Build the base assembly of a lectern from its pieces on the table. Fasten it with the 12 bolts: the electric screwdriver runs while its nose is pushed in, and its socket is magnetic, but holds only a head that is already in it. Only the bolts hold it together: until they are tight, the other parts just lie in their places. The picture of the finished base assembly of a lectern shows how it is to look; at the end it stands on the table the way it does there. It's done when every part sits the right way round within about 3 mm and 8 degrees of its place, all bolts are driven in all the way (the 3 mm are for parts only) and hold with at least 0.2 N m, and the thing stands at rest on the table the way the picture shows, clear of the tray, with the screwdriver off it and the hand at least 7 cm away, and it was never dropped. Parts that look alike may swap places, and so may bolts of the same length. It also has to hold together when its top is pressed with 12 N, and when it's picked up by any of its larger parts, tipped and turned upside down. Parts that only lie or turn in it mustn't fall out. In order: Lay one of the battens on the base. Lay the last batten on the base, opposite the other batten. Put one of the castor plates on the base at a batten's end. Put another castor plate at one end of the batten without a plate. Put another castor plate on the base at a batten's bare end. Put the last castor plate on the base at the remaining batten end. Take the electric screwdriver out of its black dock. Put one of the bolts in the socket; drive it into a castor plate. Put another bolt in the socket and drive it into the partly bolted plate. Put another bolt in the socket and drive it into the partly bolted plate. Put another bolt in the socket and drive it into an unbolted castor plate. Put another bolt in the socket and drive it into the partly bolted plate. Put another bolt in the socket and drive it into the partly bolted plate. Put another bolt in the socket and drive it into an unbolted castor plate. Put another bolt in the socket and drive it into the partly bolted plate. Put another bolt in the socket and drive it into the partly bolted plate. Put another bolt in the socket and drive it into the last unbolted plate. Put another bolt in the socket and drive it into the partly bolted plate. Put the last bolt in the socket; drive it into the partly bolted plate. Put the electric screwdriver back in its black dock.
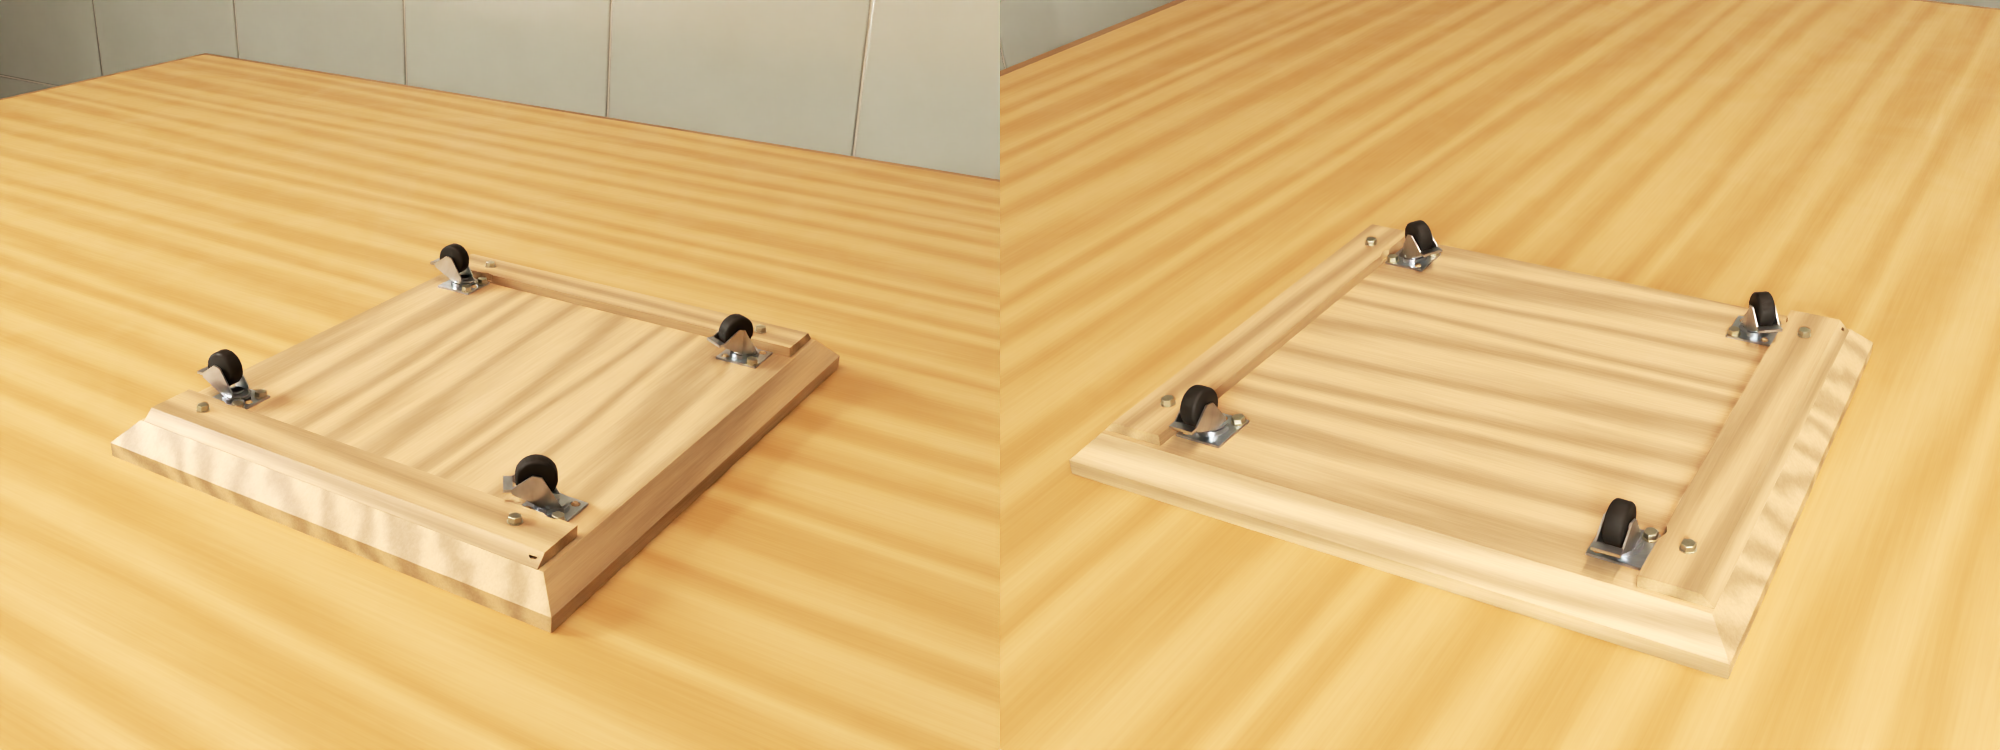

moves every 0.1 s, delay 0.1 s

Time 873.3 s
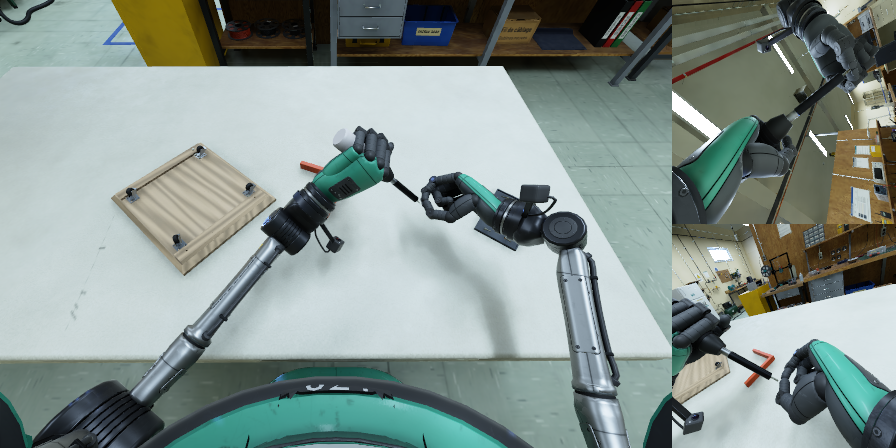C557 R538609331417555509506493600000t518541606i519553607m507544567r490542560l478541554e571601220 L515579345532483593425555536000t535436602i520462567m506464567r491467563l478469560e431602242 E500552

hold
Lr499491493
hold
hold
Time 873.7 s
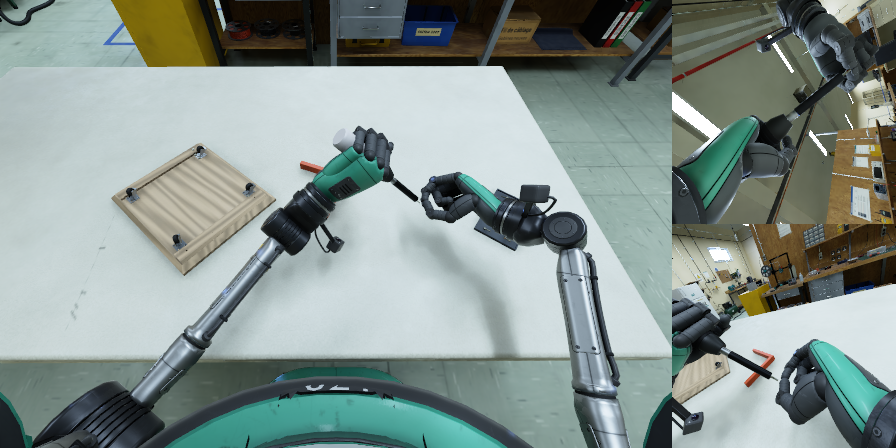C557 R538609331417555509506493600000t518541606i519553607m507544567r490542560l478541554e571601220 L515579345532483593425555536000t535436602i520462567m506464567r491467563l478469560e431602242 E500552

hold
hold
hold
hold
hold
Ll501492488
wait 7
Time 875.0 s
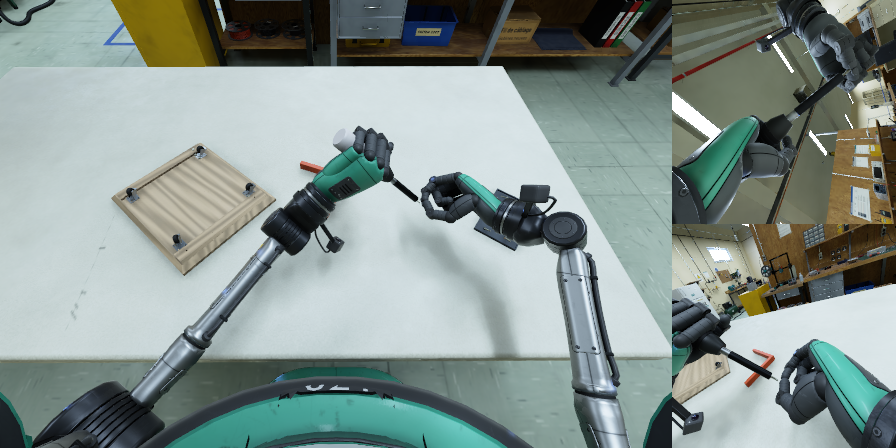C557 R538609331417555509506493600000t518541606i519553607m507544567r490542560l478541554e571601220 L515579345532483593424555536000t535436602i520462567m506464567r491467563l478469561e431602242 E500552

hold
hold
hold
hold
Li501492489
hold
Ll500492488
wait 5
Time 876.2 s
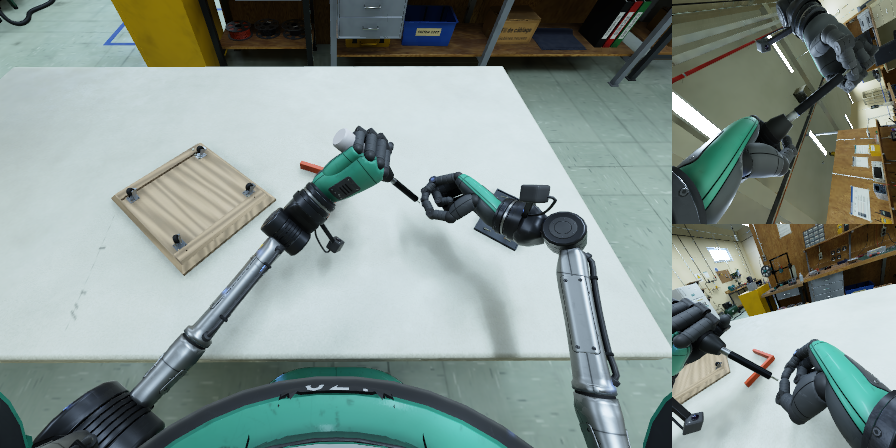C557 R538609331417555509506493600000t518541606i519553607m507544567r490542560l478541554e571601220 L515579345532483593424555536000t535436602i520462567m506464567r491467563l478469560e431602242 E500552

hold
hold
hold
Li500492489
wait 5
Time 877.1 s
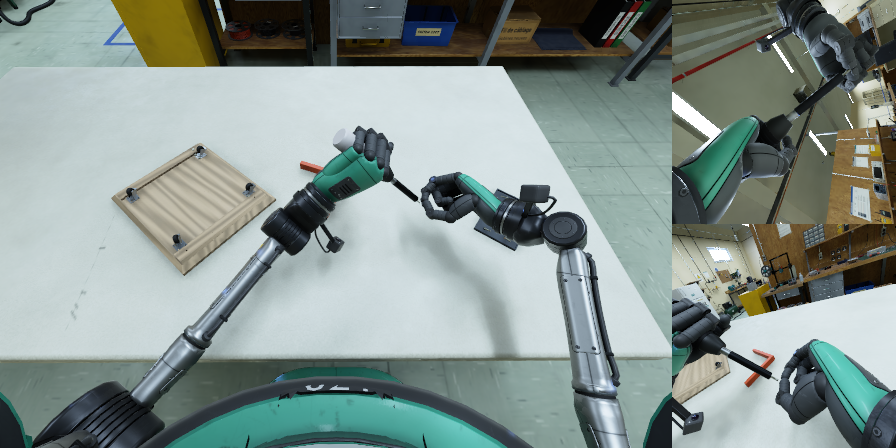C557 R538609331417555509506493600000t518541606i519553607m507544567r490542560l478541554e571601220 L515579345532483593424555536000t535436602i520462567m506464567r491467563l478469561e431602242 E500552

hold
Ll501492488
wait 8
L499498500
R501501500 L497496500
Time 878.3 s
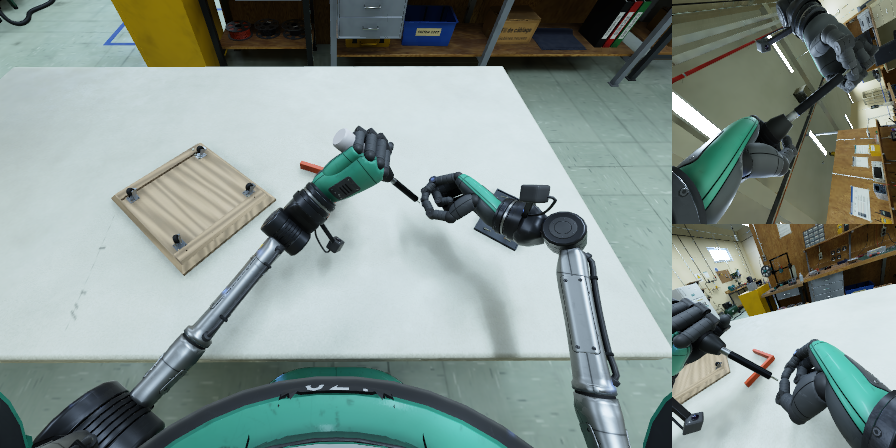C557 R538609331417555509506493600000t518541606i519553607m507544567r490542560l478541554e571601220 L515579345532483593424555536000t535436602i520462567m506464567r491467563l478469561e431602242 E500552

R502502500 L494493500
R503503499 L491490499l500492488
R506504500500501499500 L484490502500500502500
R512505502499502496500 L473495508500500506500
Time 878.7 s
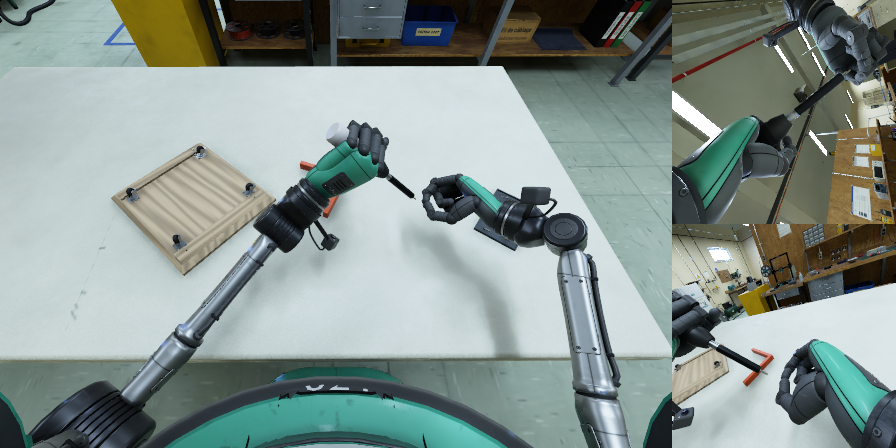C557 R540610331417556509506493600000t518541606i519553607m507544567r490542560l478541554e571600220 L511576346532483593424554536000t535436602i520462567m506464567r491467563l478469561e426601242 E500552

R517506505498504493500m500500501r500500501l501499501 L463500514500500510500
R521508507497506490500t500499500i500501500m499500502r500500502l500500502 L458505518500501513500m499491494
R524509508496507488500t500496501i500503501m499500505r500499505l500500502 L455508520500502515500
R526508507496507487500t500495501i499504501m500500505l500500502 L453508520501502515500
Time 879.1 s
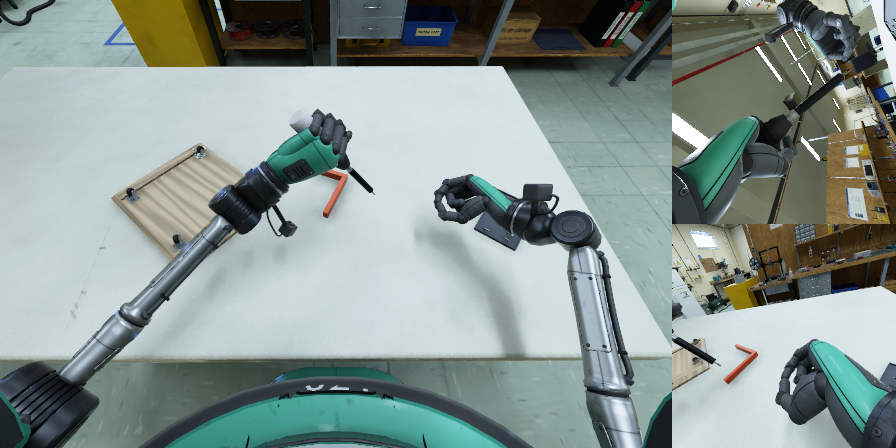C557 R549614334427567512513496599000t517540606i519554608m506544570r490541562l478540556e575600221 L494578353536489593416539538000t535436602i520462567m505464568r491467563l478469561e408592248 E500552

R526508507496507487500i499504500m500499504r500499503l500500502 L453508520501501516500
R526509507496508487500t500497500m500500502r500500502 L453508520500501516500
R526510508496508487500t500498500i500502500r500500501l500500502 L453508521500501516500
R525510507496507487500i500501500 L454509522500501515500
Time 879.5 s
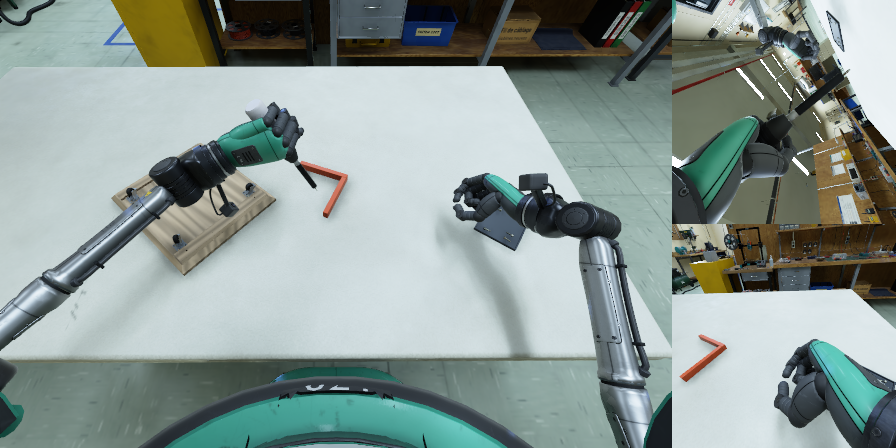C557 R561619337442580515524498597000t517536606i518558608m506543574r490540566l478540558e579599223 L473582362540496592410518540000t535436602i520462567m505464568r491467563l478469561e393579254 E500552

R525510507496507487500t500498500i500501500l501499502 L455509522500501515500
R526509507496508487500 L455508522500501516500m500492493
R526509507496508487500t500499500 L457508520500501516500
R524509508496507487500 L461510517500501514500
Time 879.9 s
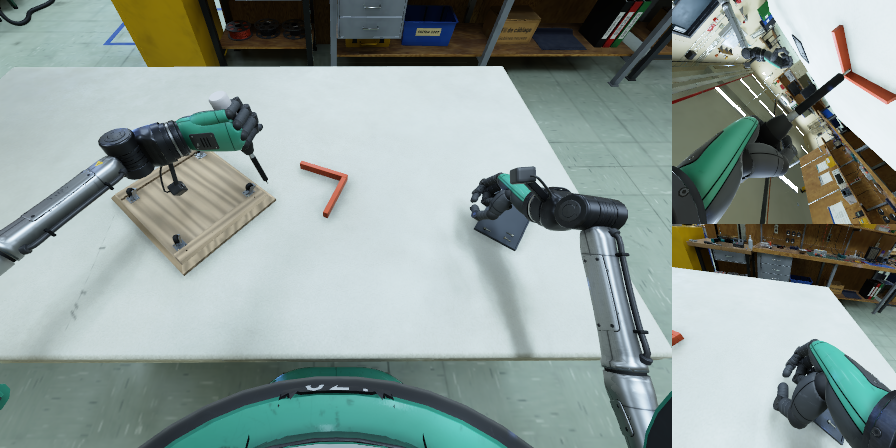C557 R573624340460590515534499594002t517534606i518559608m506544574r490540566l479539560e581598227 L454586371541504591409496541000t535436602i520462567m505464567r491467563l478469560e387569259 E500552

R524510507496507487500 L471514512500501510500
R525510506496507487500 L486517507
R525510506496507487500 L497516503499500502500l501492488
R525509507496508487500 L501514500
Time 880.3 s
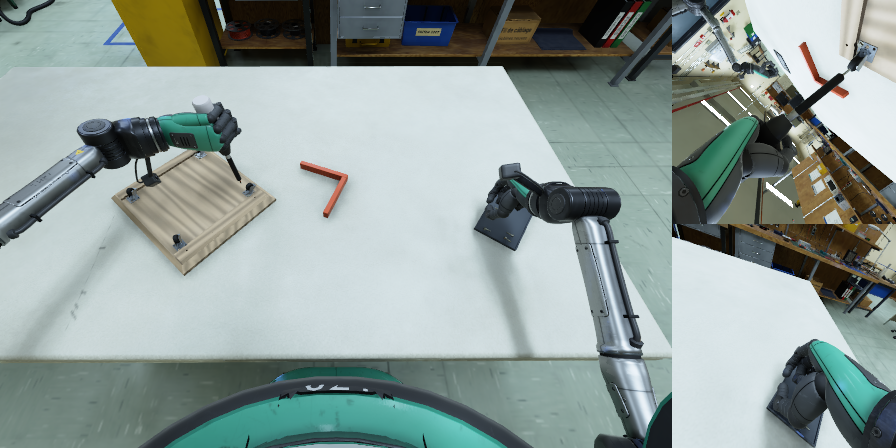C557 R585628343480597513543497590002t517534606i518559608m506544574r490540566l479539560e582598231 L446593374542507590410488543000t535436602i520462567m505464567r491467563l478469560e389569262 E500552

R525509508496508487500 L501510499
R526509508496507487500 L501508499
R524508507496506488500 L500506499
R518507506497505491500 L500505499
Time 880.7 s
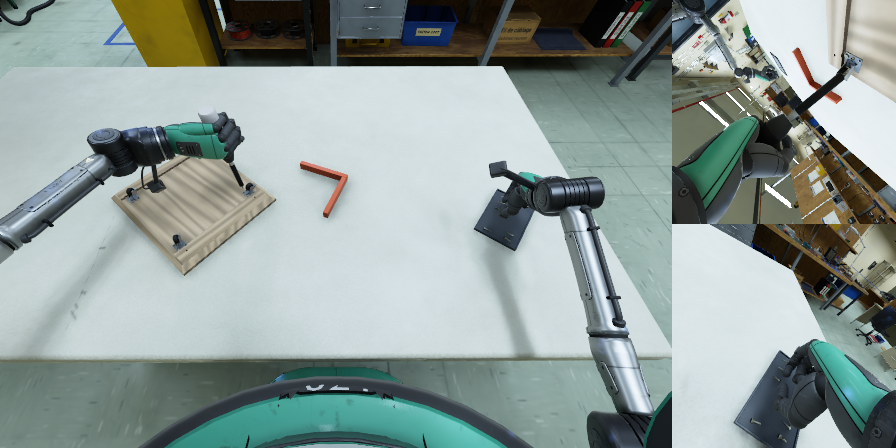C557 R596632347499600508552494585002t517534606i518559608m506544574r490540566l479539560e582597237 L446597374542508591410488542000t535436602i520462567m505464567r491467563l478469561e390570262 E500552

R511504504499504494500
R505502502 Li501492488
L499499499
hold
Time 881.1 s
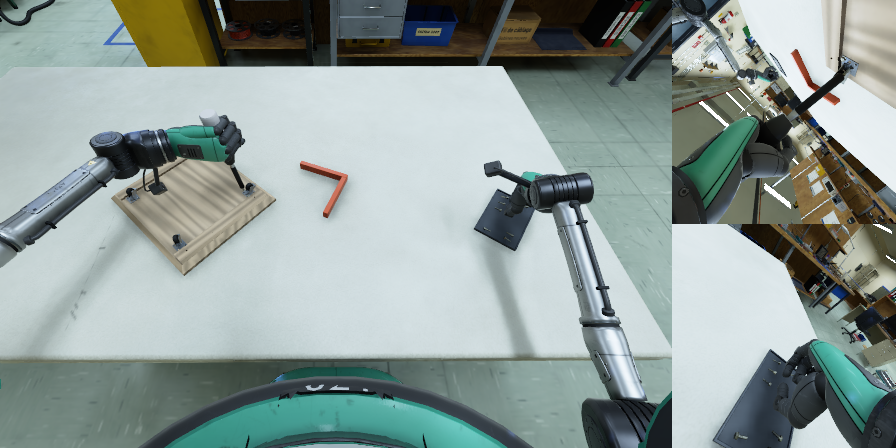C557 R599634348504600507555492583002t517534606i518559608m506544574r490540566l479539560e582597239 L446598374542508591410488542000t535436602i520462567m505464567r491467563l478469561e390570262 E500552

hold
hold
Lm500491494l500492488
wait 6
Li500492489m500492493r498491493
hold
L500500500
L500501500
hold
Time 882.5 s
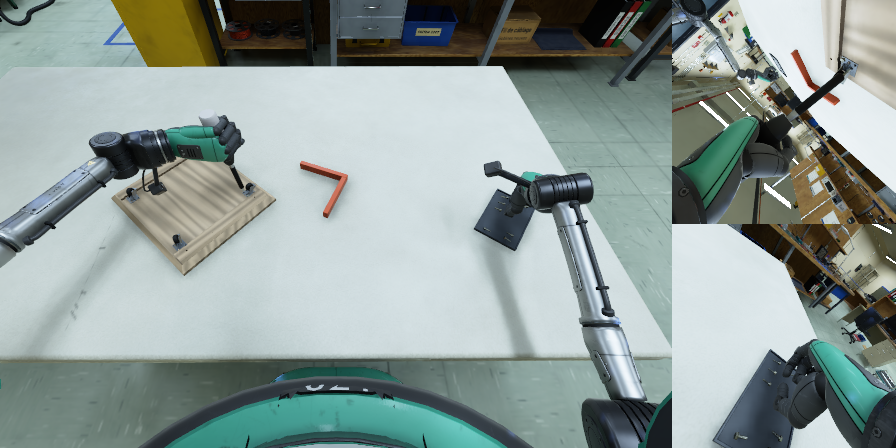C557 R599634348504600507554492583002t517534606i518559608m506544574r490540566l479539560e582597239 L446599374542508591410488542000t535436602i520462567m506464567r490467563l478469560e390571262 E500552

L500500500
L500501500
L500501499
L500501499r499491492
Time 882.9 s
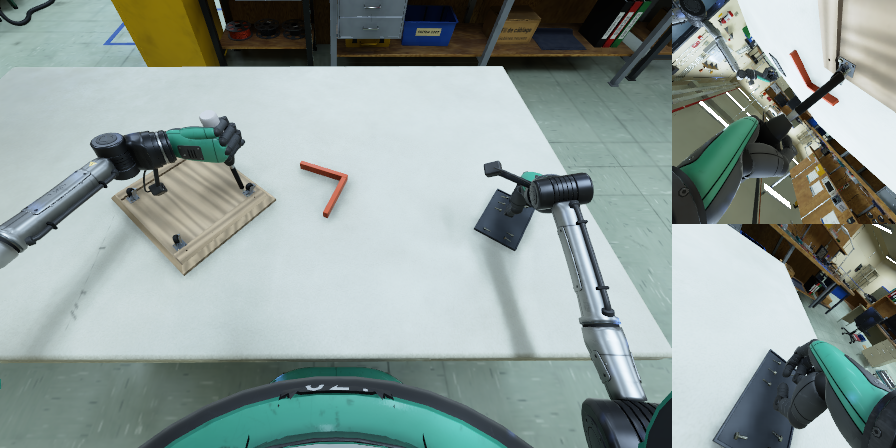C557 R599634348504600507554492583002t517534606i518559608m506544574r490540566l479539560e582597239 L446599374542508591410488542000t535436602i520462567m506464567r490467563l478469560e390571262 E500552

L499500499
L500501499
L501501499l501492488
L502501500r499491493
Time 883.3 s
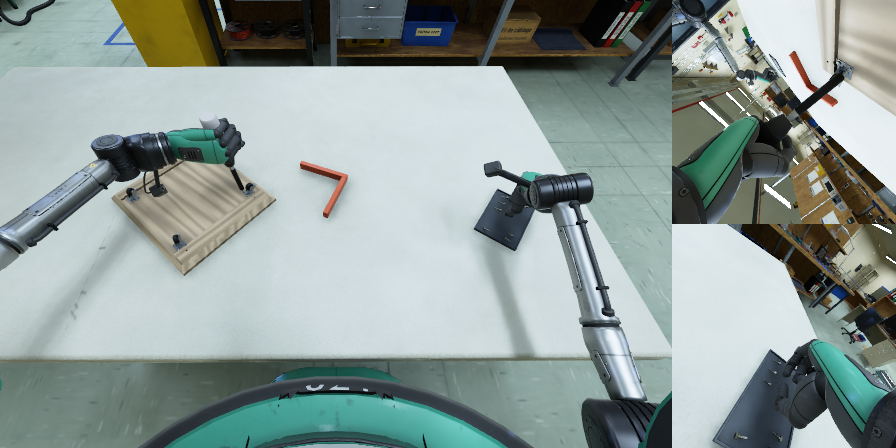C557 R599634348504600507554492583002t517534606i518559608m506544574r490540566l479539560e582597239 L446600374542508591410488542000t535436602i520462567m506464567r491468563l478469560e390571262 E500552

L501500501
L500500501
L499501501
L499501500
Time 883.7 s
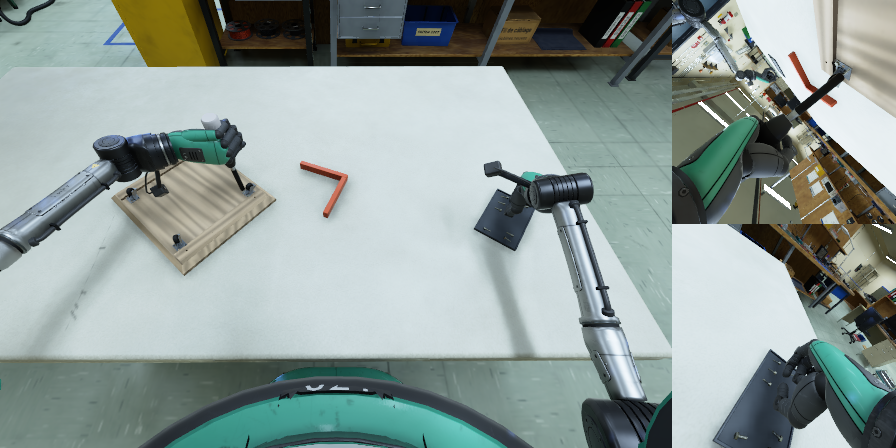C557 R599634348504600507554492583002t517534606i518559608m506544574r490540566l479539560e582597239 L446601374542508591410487542000t535436602i520462567m506464567r491467563l478469561e391571262 E500552

L499500499
L499501498
L500501498
L502501499
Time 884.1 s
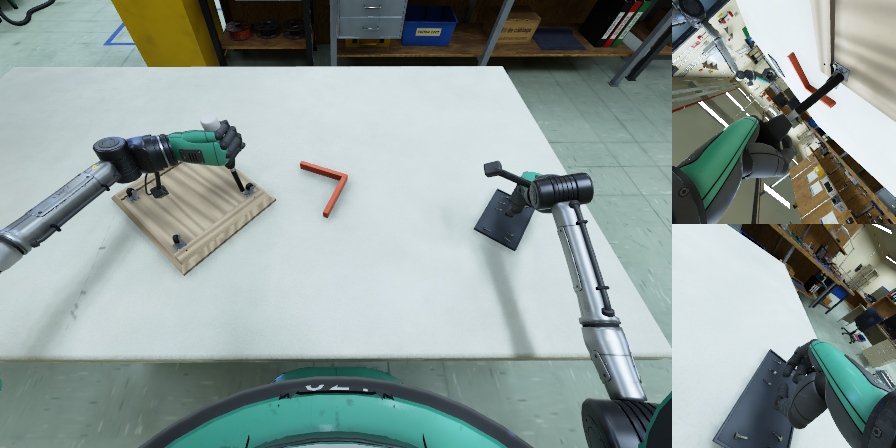C557 R599634348504600507554492583002t517534606i518559608m506544574r490540566l479539560e582597239 L445601374542508591410488542000t535436602i520462567m506464567r491467563l478469560e391572262 E500552

L503500500
L502500501
L501500501l500492488
L500501501
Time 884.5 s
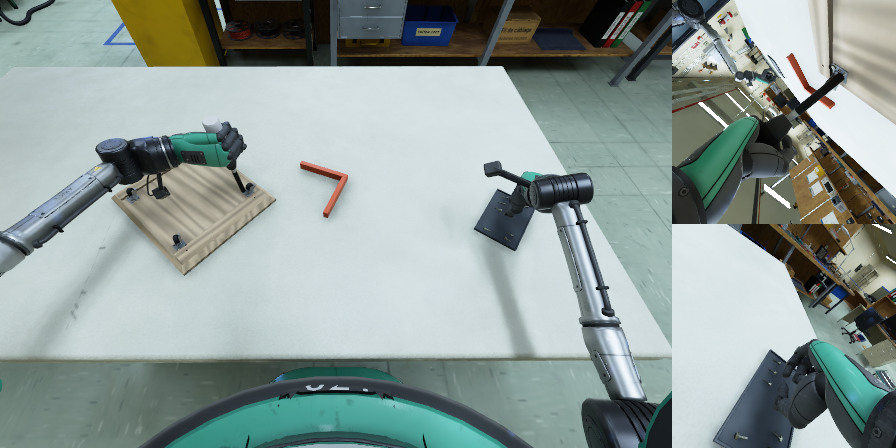C557 R599634348504600507554492583002t517534606i518559608m506544574r490540566l479539560e582597239 L446602374542508591410487542000t535436602i520462567m506464567r491467563l478469560e391572262 E500552

L499501500m499491494
hold
hold
L500501500
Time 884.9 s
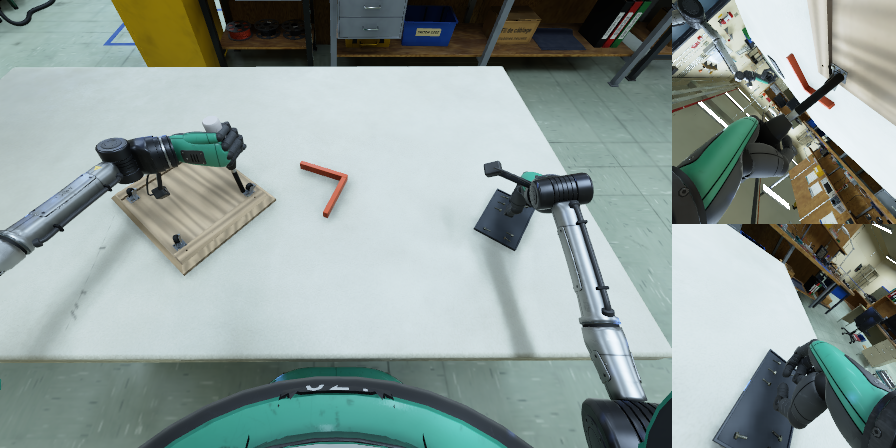C557 R599634348504600507554492583002t517534606i518559608m506544574r490540566l479539560e582597239 L446602375542509590410488543000t535436602i520462567m505464568r491467563l478469560e391572263 E500552

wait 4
Lm500491494
Le504507497
hold
hold
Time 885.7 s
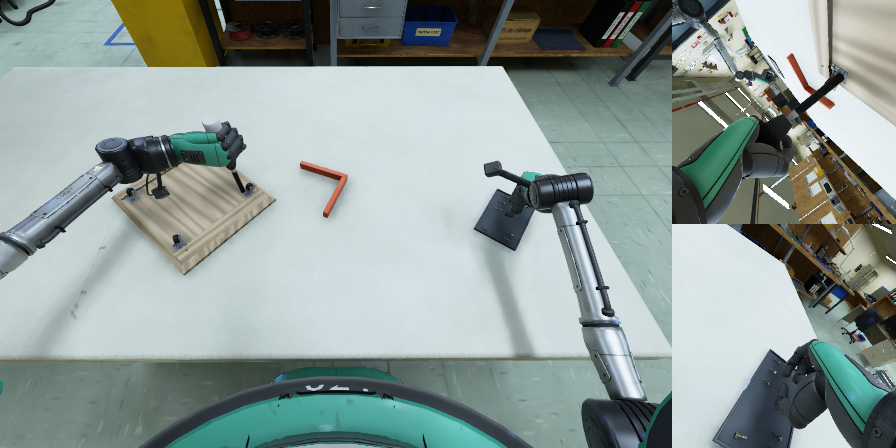C557 R599634348504600507554492583002t517534606i518559608m506544574r490540566l479539560e582597239 L446602374542509590410488543000t535436602i520462567m505464568r491467563l478469560e392573262 E500552

hold
Lm500492493
Li501492488
L500502500
L501503500
L501504500
Ll501492488
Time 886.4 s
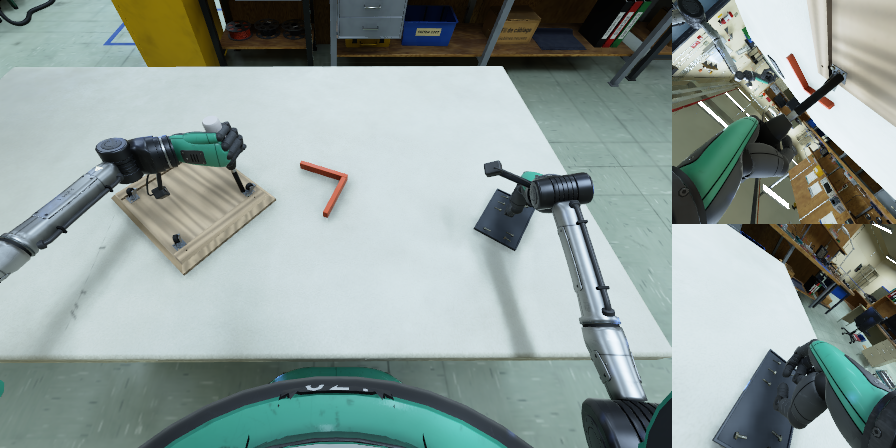C557 R599634348504600507554492583002t517534606i518559608m506544574r490540566l479539560e582597239 L446602375542509590410488543000t535436602i520462567m505464567r491467563l478469560e392573262 E500552

hold
hold
hold
hold
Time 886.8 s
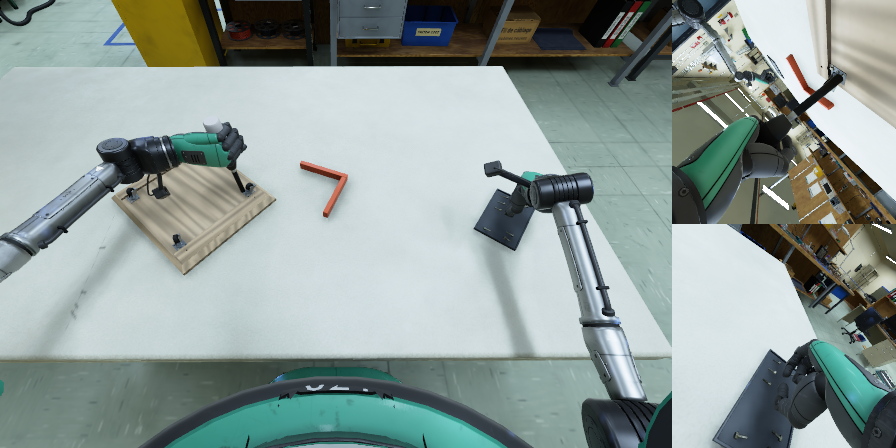C557 R599634348504600507554492583002t517534606i518559608m506544574r490540566l479539560e582597239 L446602375542509590410487543000t535436602i520462567m505464567r491467563l478469560e392573262 E500552

Li500492489
L500503500
L500504500m500491494r500490493
hold
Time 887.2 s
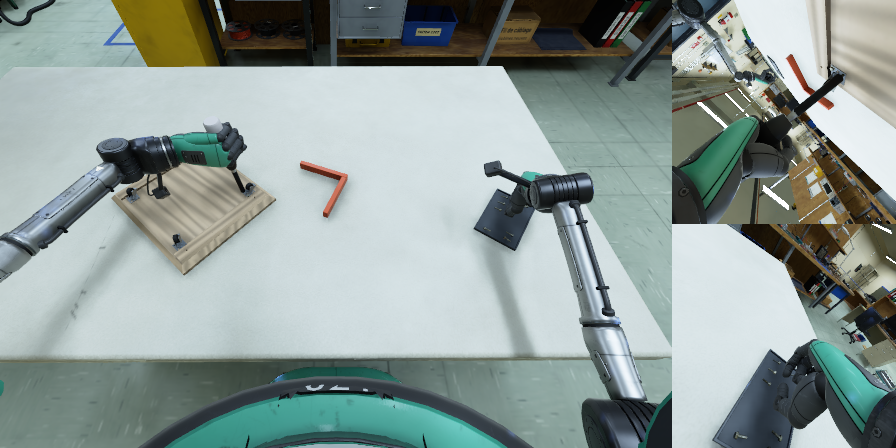C557 R599634348504600507554492583002t517534606i518559608m506544574r490540566l479539560e582597239 L446603375542509590410487543000t535436602i520462567m505464567r491467563l478469560e392573262 E500552

L500504500
hold
Lr499491493
L500504500
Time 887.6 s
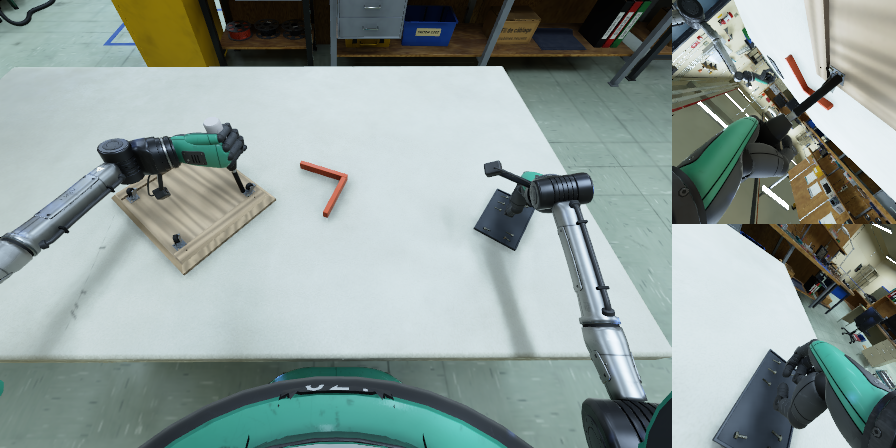C557 R599634348504600507554492583002t517534606i518559608m506544574r490540566l479539560e582597239 L446603375542509590410487543000t535436602i520462567m506464568r491467563l478469560e393573263 E500552

R499500500
R498502501500498500500 Lr498491493
R496504502500496500500
R495507503500494500500
